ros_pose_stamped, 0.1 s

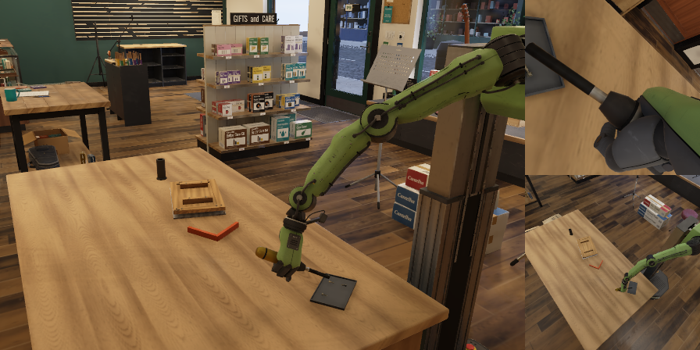R -141 -689 59, -42 -22 -88, 84 -46 -29, 0, tips 35 65 102, 20 39 66, 5 38 66, -10 36 59. Base. Camera 773 -1283 750, -81 48 -34, 50 86 1
pose: {position: {x: -0.1414, y: -0.6891, z: 0.0594}, orientation: {x: -0.820, y: -0.518, z: 0.242, w: 0.022}}
gripper: {position: 0.0000}
thumb: {thumb_x: 0.0350, thumb_y: 0.0646, thumb_z: 0.1022}
index: {index_x: 0.0202, index_y: 0.0389, index_z: 0.0660}
middle: {middle_x: 0.0052, middle_y: 0.0380, middle_z: 0.0656}
ring: {ring_x: -0.0096, ring_y: 0.0357, ring_z: 0.0594}
base: {forward: 0.0000, left: 0.0000, turn_left: 0.000}

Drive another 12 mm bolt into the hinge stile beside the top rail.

pose: {position: {x: -0.1565, y: -0.6834, z: 0.0484}, orientation: {x: -0.856, y: -0.448, z: 0.256, w: 0.035}}
thumb: {thumb_x: 0.0347, thumb_y: 0.0654, thumb_z: 0.1017}
index: {index_x: 0.0211, index_y: 0.0470, index_z: 0.0570}
middle: {middle_x: 0.0050, middle_y: 0.0461, middle_z: 0.0598}
ring: {ring_x: -0.0099, ring_y: 0.0437, ring_z: 0.0534}
base: {forward: 0.0001, left: 0.0000, turn_left: 0.000}
